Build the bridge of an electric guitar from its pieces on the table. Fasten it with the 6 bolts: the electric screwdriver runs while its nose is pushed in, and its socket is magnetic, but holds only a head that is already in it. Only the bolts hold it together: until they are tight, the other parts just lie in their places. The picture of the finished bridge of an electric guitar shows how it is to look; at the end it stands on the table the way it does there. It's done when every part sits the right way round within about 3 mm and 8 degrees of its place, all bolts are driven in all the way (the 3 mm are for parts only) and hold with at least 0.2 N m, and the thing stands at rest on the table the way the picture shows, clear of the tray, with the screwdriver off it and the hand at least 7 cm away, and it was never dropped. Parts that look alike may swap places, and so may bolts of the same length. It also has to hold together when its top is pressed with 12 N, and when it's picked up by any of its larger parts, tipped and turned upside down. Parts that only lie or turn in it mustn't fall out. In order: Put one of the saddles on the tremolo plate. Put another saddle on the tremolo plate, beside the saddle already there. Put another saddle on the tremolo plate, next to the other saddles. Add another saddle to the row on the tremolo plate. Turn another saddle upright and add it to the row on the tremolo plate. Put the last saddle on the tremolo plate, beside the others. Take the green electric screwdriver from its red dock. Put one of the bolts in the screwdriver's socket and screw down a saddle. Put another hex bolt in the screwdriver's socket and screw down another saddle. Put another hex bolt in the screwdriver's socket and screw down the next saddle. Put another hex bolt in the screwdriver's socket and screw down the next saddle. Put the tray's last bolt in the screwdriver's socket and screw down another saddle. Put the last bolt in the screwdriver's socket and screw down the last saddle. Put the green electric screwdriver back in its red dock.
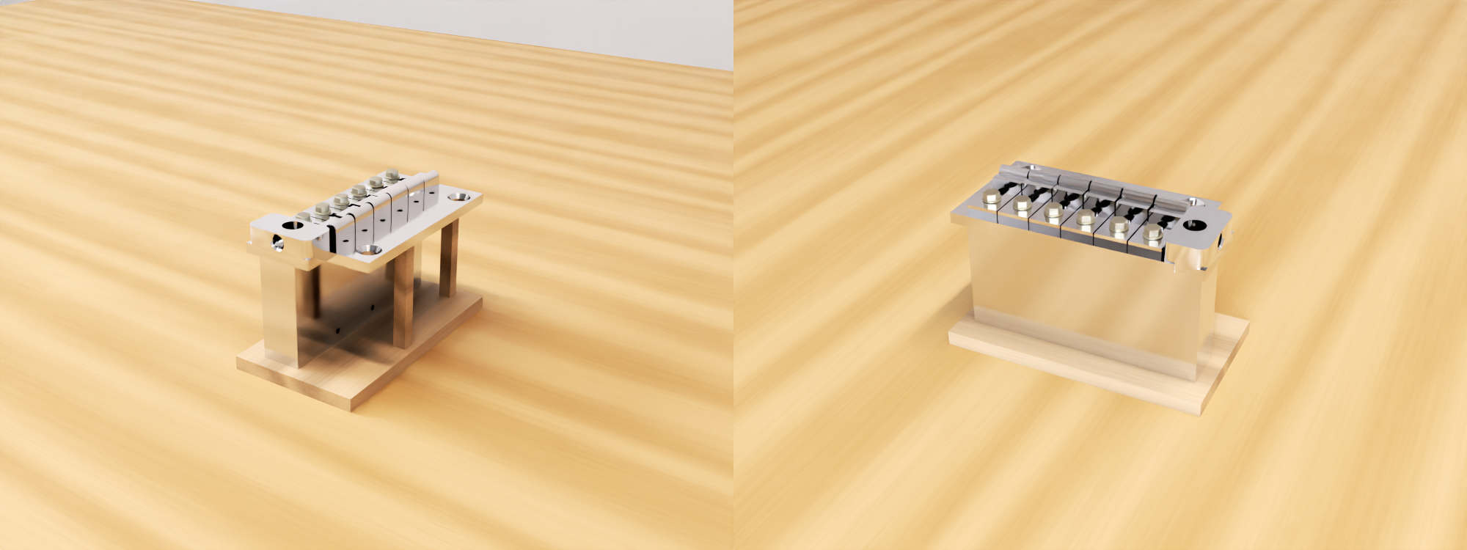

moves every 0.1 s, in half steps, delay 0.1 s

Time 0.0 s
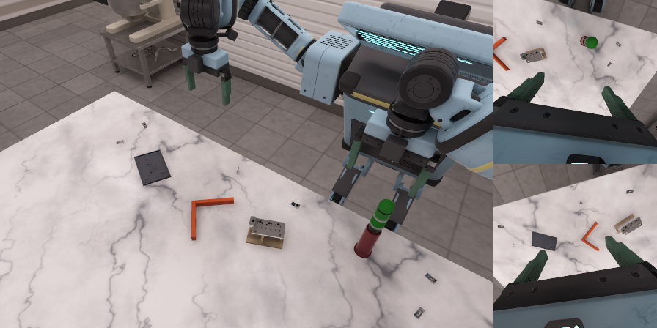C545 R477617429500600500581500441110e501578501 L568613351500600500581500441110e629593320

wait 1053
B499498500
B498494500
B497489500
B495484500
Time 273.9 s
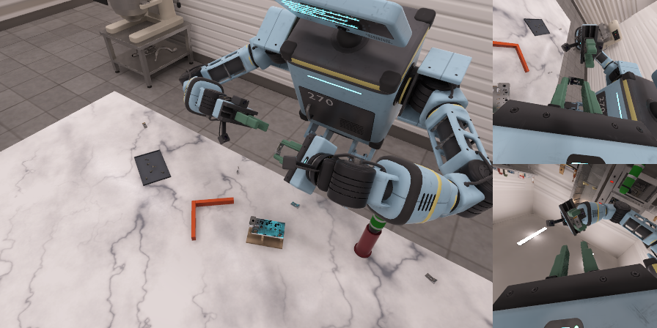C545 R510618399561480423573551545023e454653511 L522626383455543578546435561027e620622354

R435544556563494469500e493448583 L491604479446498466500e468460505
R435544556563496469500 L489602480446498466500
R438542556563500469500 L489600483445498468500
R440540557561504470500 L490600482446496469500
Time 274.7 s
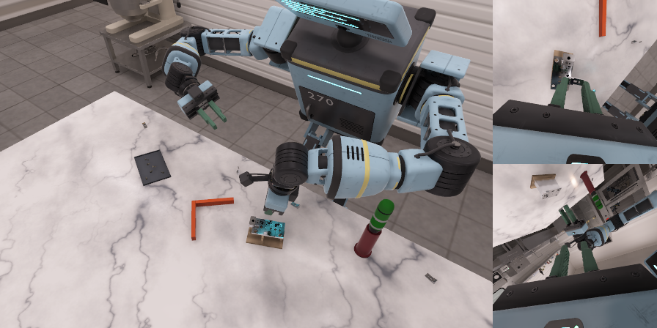C545 R483636424561524424578462550023e454628542 L518670374490598518522484596027e601611360

R439544555560522472500 L493552495478498489500
R438546554559526474500 L497534500491500495500
R436542555558528476500 L500514503
R436542558558530476500 L501504502500500500500
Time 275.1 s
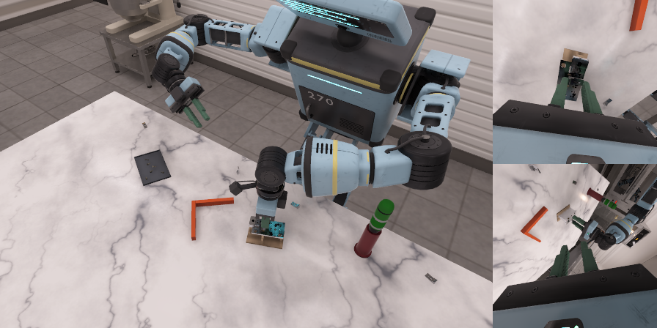C545 R469645436556544430571431513023e457621550 L517682373499600501520500598027e592612364

R436542558556534477500 L500500500
R439542555555538478500
R439542558553540480500
R439544561552542481500
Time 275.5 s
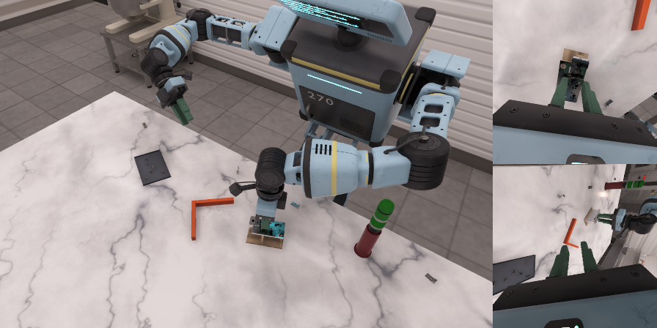C545 R455654448548563439555424465023e459618553 L517682373499600500520500598027e592612364

R437544559551546484500
R438542556549548488500
R435540553548550489500
R434542555546552490500
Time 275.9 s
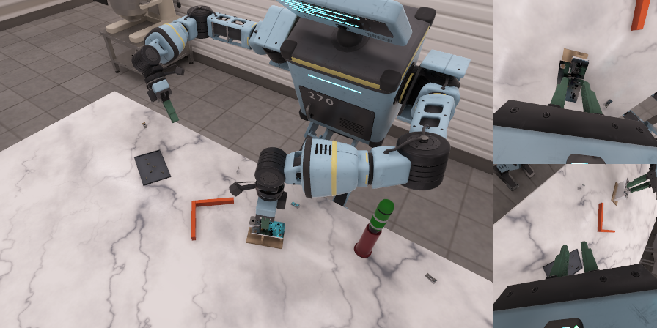C545 R442664461539578451527440425023e460616555 L517682373499600501520500598027e592612364

R434542555543554493500
R435538556540556495500
R439536558539556497500
R442536561538558499500
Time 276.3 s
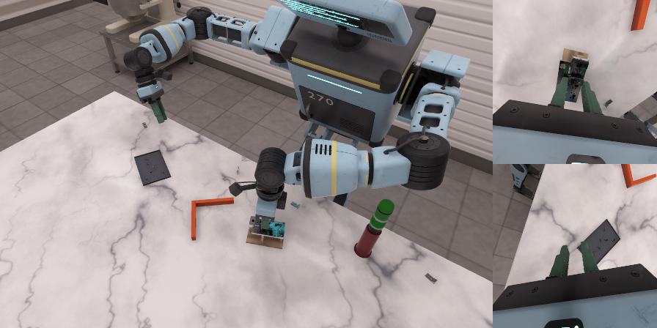C545 R427672473527590465488467406023e459617554 L517682373499600501520500598027e592612364

R442540561537560504500
R437544559534562506500
R436548558530562509500
R436548555529560510500
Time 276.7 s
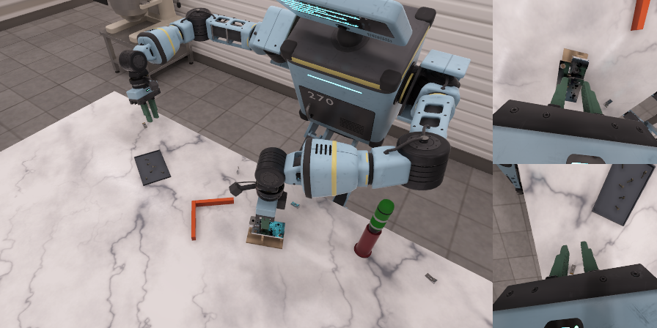C545 R414681487514597482447492416023e459619553 L517682373499600501520500598027e592612364

R444546549525554511500
R455540542519546510500
R472532529512530508500
R486522514508516506500
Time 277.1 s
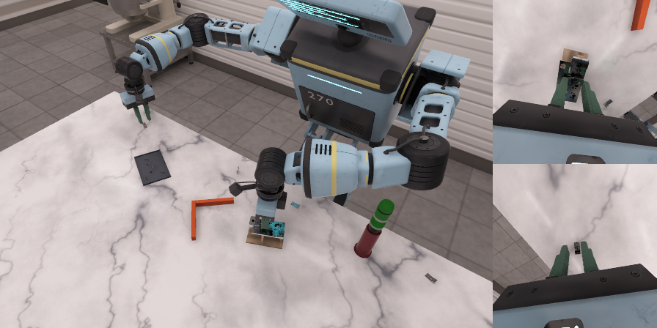C545 R402691498503600496418500443023e457623550 L517682373499600501520500598027e592612364

R494514505
R498508501501502502500
hold
hold
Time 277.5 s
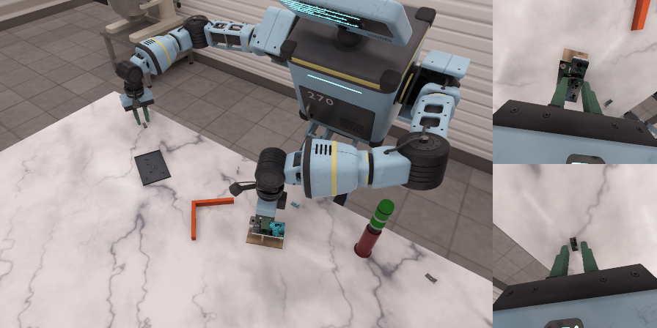C545 R400694500500600500414500449023e457624550 L517682373499600501520500598027e592612364

hold
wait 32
L499502498
L499504498
L497506500
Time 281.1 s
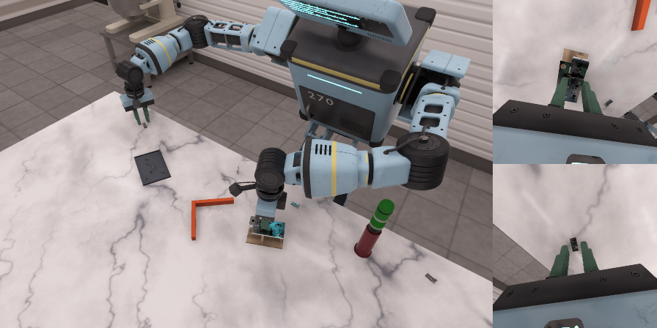C545 R400694500500600500414500449023e457624550 L517682373499600501520500598027e592613364

L498508501
L498508501
hold
L499502498
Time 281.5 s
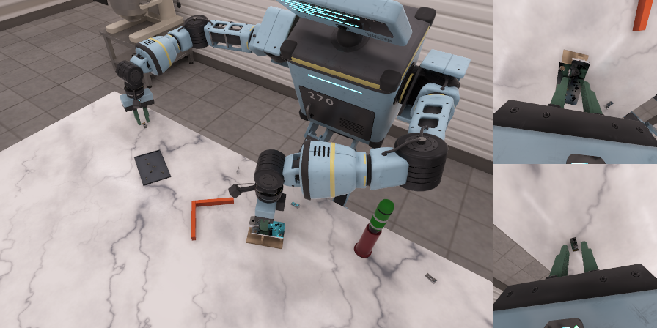C545 R400694500500600500414500449023e457624550 L516684373499600501520499598027e592613364

L499502498
L498502501
L498502501
L500504500
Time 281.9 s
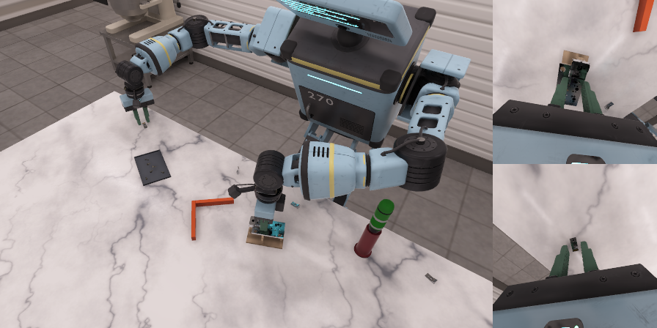C545 R400694500500600500414500449023e457624550 L516684373499600501520500598027e591614364

hold
hold
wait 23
L500500500500500500515
L500500500500500500508
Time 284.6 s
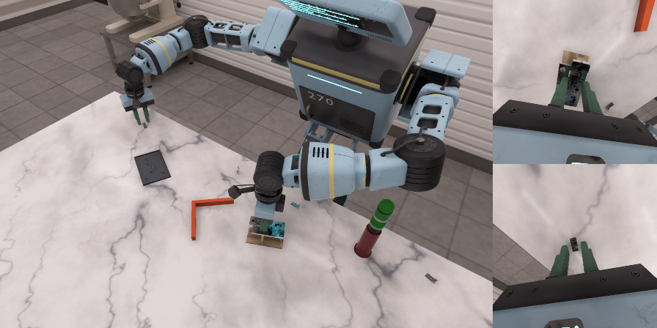C545 R400694500500600500414500449023e457624550 L516685373499600501520500598027e591614364

hold
hold
L500498500
L500494500
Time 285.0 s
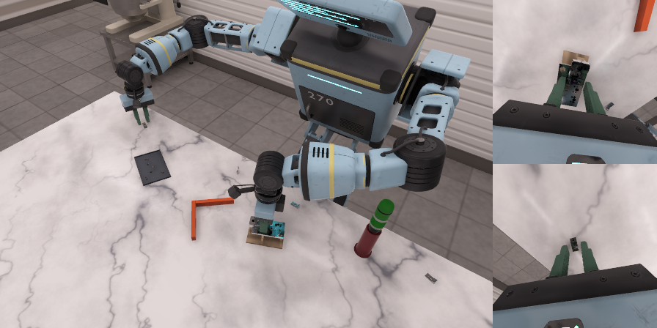C545 R400694500500600500414500449023e457624550 L516685373499600501520500598035e591614364

L502490499
L502488499
L500488500
L499490498
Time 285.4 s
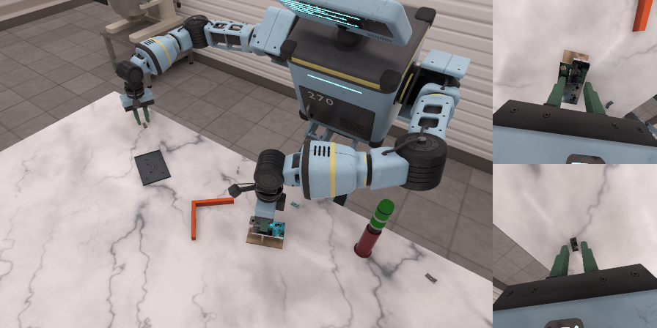C545 R400694500500600500414500449023e457624550 L516683373499600501520500598035e592613364

L499494498
hold
hold
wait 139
R500504500
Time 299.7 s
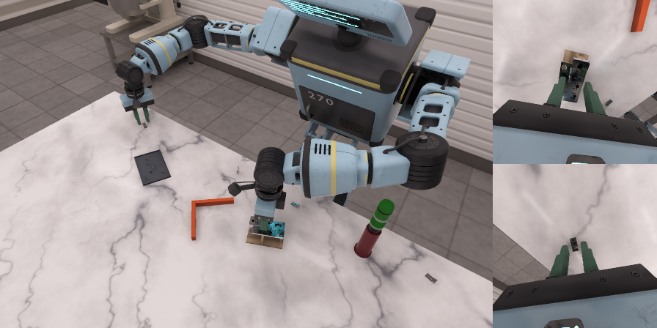C545 R400694500500600500414500449023e457624550 L516682373499600501520500598035e592612364

R501510502
R501516502
R501518502
R500518500
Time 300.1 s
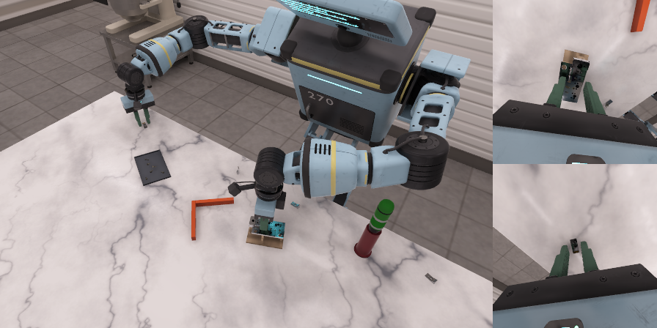C545 R401697500500600500414500449023e457624549 L516682373499600501520500598035e592612364

R500512500
hold
hold
R500500500500500500476
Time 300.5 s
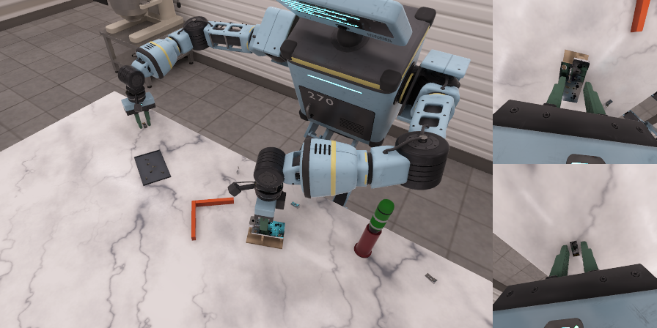C545 R401699500500600500414500449023e457625549 L516682373499600501520500598035e592612364

hold
hold
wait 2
R500498500
R500494500
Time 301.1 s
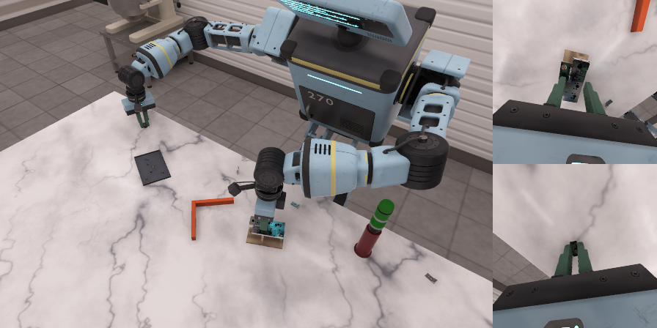C545 R401699500500600500414500449012e457625549 L516682373499600501520500598035e592612364

R500488500
R500486500
R500488500
R500492500
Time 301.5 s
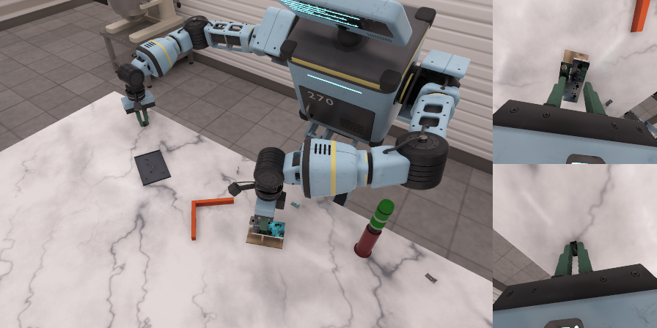C545 R401697500500600500414500449011e457624549 L516682373499600501520500598035e592612364

R499496498
hold
R500500500
hold
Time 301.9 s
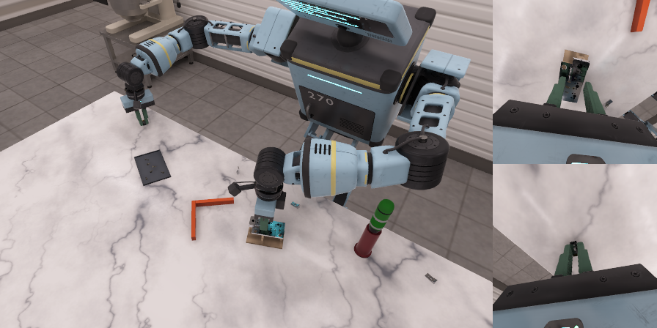C545 R400696500500600500414500449011e457624549 L516682373499600501520500598035e592612364

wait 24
R503494497499500498500
R506486495497498497500
R519474482493496495500
R533466468488492492500
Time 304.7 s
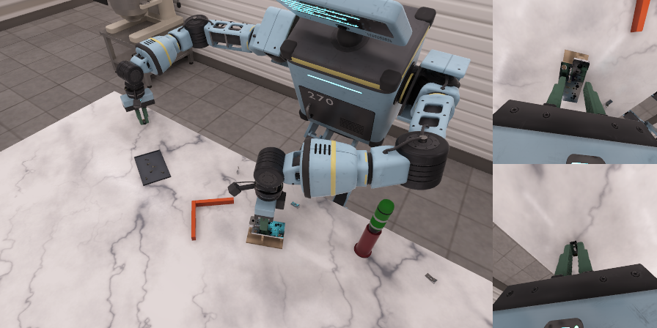C545 R402694499501600498414500448011e457624550 L516682373499600501520500598035e592612364

R547458453481488487500
R558452445476486483500
R568450438475484482500
R573450435472484482500
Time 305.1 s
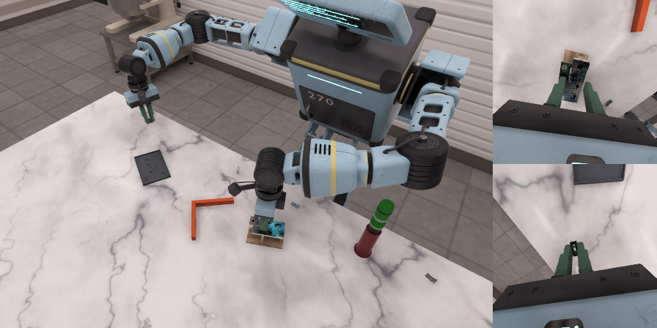C545 R413684488511598485419500441011e458620552 L516682373499600501520500598035e592612364

R572452433472484482500
R570454434470484483500
R568452431470484483500
R566448430469486484500
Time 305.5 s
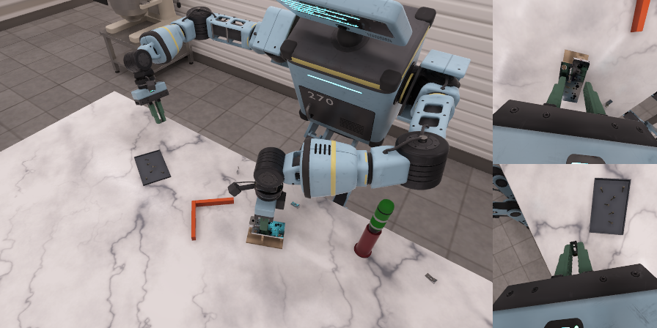C545 R426675476524592469426497433011e459617554 L516682373499600501520499598035e592612364

R568448431469486484500
R567448434469486487500
R570454434469486487500 L500496500
R573456432467488488500 L501490502500500500505
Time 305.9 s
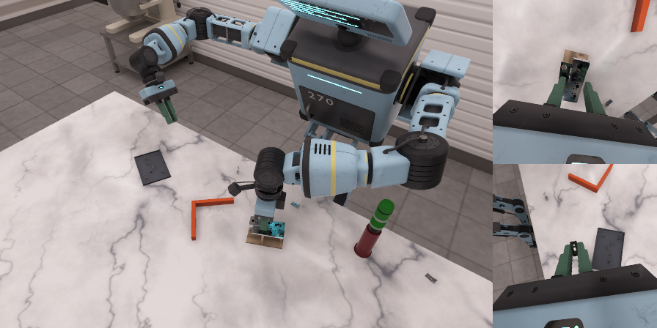C545 R443663459539578451434487426011e459618553 L516682373499600501520500598035e592612364

R573454432467490488500 L504474502505500503500
R572450433467490488500 L507456502515500509500
R572450436465488490500 L511436501527500514500
R572452436465490490500 L514420504538502521500
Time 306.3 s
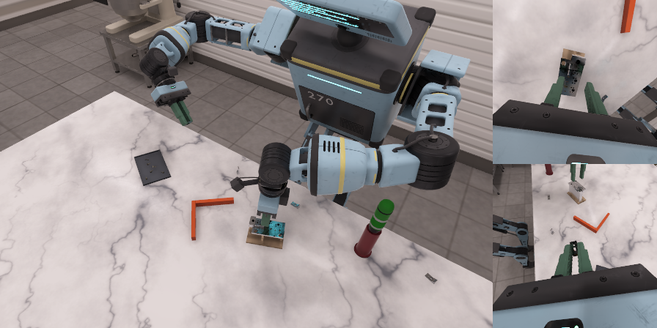C545 R458653445550561438438474425011e458620551 L517674373495600508520493598040e595611363

R574454436465492490500 L515406506546504527500
R577454436465492490500e490522475 L518400509551504531500
R576452435464494491500 L519398508554504531500
R570452434464494491500 L518398503555502532500
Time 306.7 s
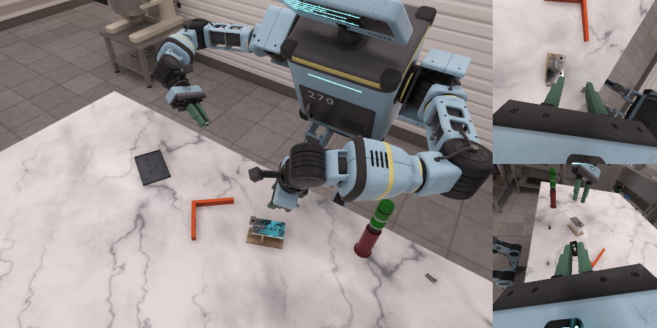C545 R475642431558539429441460430011e456625547 L520653374476588541527465590040e609611357

R567456434465494492500 L518404506555502532500
R567454434465496492500e487550443 L518402509554502531500
R569452436464498491500 L518400509554504531500
R567450437464498491500 L516398507552502532500
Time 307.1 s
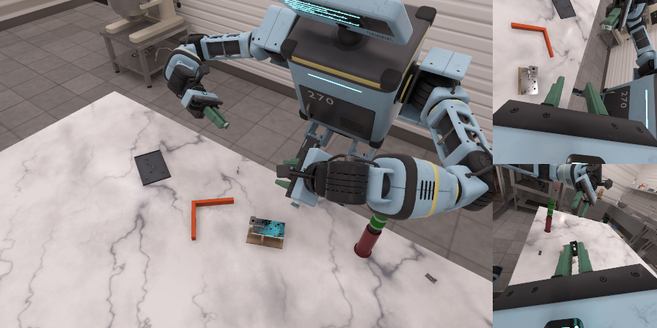C545 R490633416562516423441446440011e453634536 L525632376460557571540441570040e619617354

R566452435465500492500 L513408510548502530500e522526498
R569454436465500492500 L510428515540502524500
R572454436465502492500 L498452523528500516500
R572454436465502492500 L489474530518500509500
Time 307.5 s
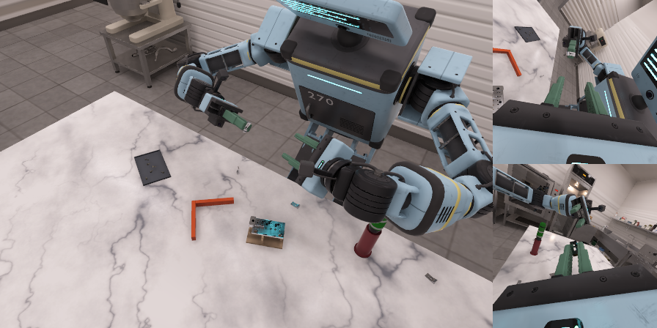C545 R505622402563492423437436456011e453647519 L527614378452523585553431549040e624623354

R566458438465504492500e524546403 L483492532509502505500
R559464443471504493500 L484502528
R544474459478504495500 L490504519500500500500
R528482477485502497500 L495502509
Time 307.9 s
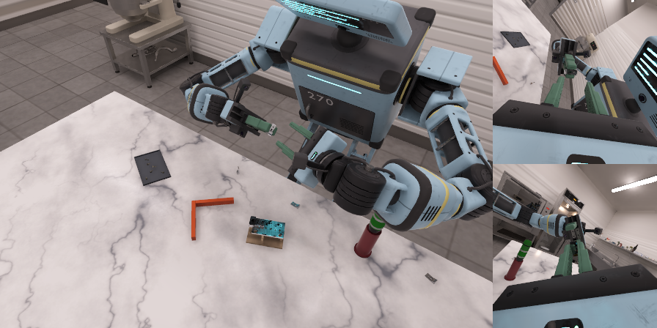C545 R519613389560471426433431473011e457657499 L524612384452517586556430545040e622626354

R512492490
L498500501
hold
hold
hold
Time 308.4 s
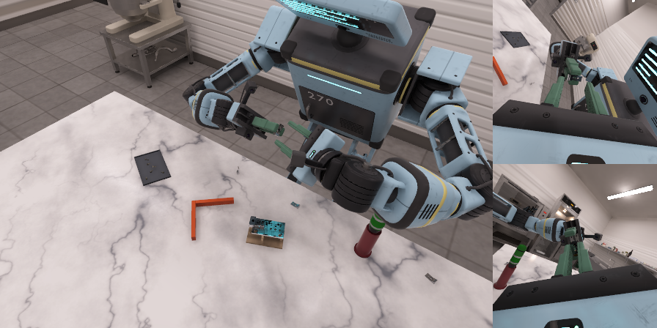C545 R521612387560467427432430476011e461660493 L524612385452517586556430545040e622626354

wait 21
L498500501500500500496
L495504507
L493506514
L490506516498498501500
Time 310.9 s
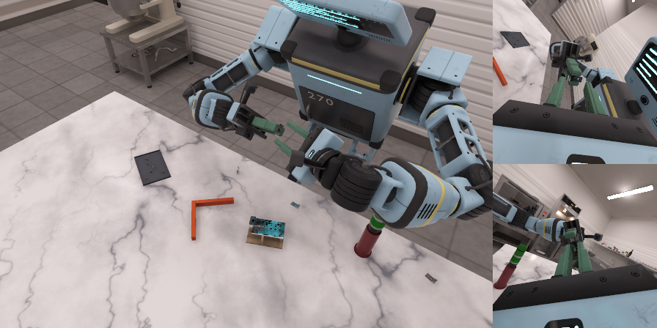C545 R521612387560467427432430476011e460660493 L523613386452517586556430545036e621626354

L491506515
L493504511
hold
hold
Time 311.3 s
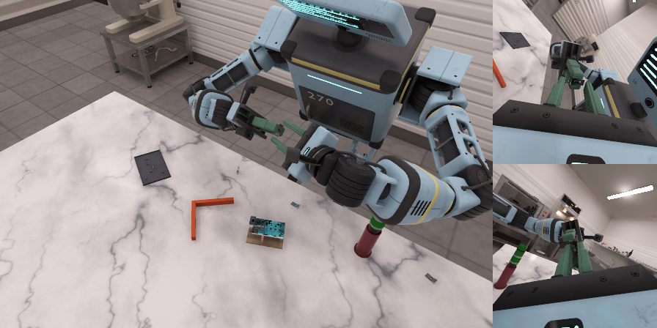C545 R521612387560467427432430476011e461660493 L521614389451517585556431546036e621627354

L500498500500500500464
hold
hold
L500502500
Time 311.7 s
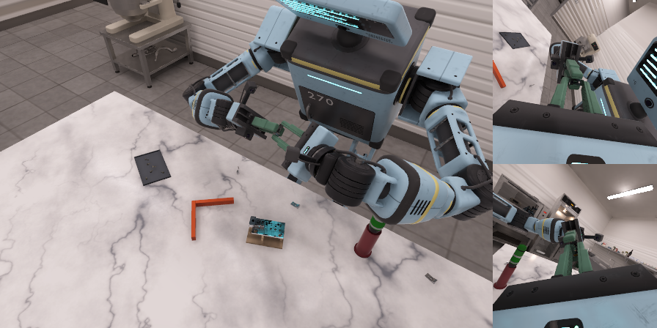C545 R521612387560467427432430477011e461660493 L521613389451517586556431546027e621627354

hold
hold
L500500500
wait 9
R500498500500500500514
R500498500500500500512
R500500500
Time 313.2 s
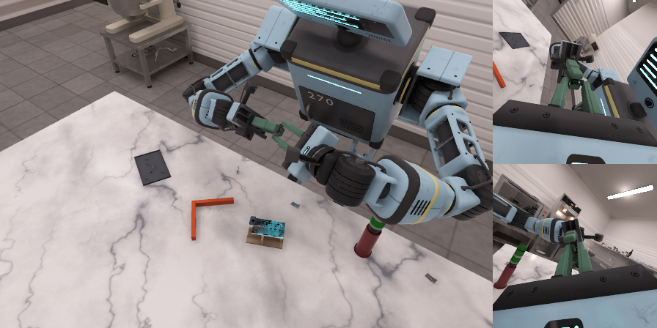C545 R521612387560467427432430476014e460660493 L521614389451517586556431546027e621627354

hold
hold
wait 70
L502500499
R498502504 L502498496
